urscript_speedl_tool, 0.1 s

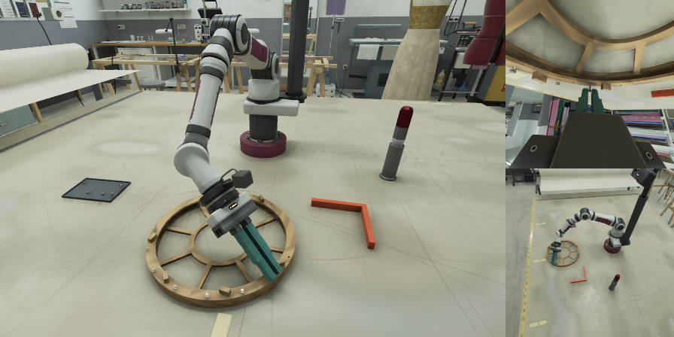R 29 376 308, 58 65 -49, 67 -5 74, 6. Camera 418, 0 49 87, 100 1 0

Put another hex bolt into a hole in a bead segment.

speedl(in_tool([0.013, 0.002, -0.008, -0.04, -0.61, -0.03]), a=5)
rq_move(255)
